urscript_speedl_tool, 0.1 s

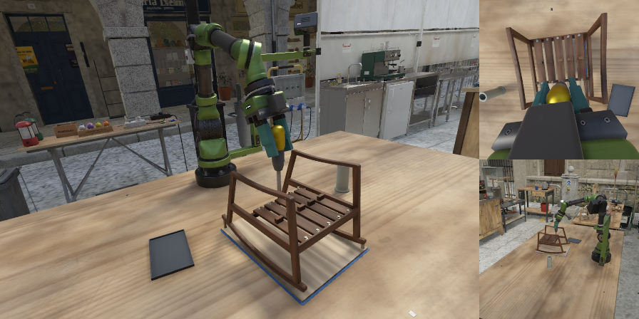R 75 177 529, 24 93 -29, -78 0 -63, 39. Camera 416, -3 35 94, 100 9 0

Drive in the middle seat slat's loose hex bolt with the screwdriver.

speedl(in_tool([0.000, 0.000, 0.000, 0.00, 0.00, 0.00]), a=5)
rq_move(177)
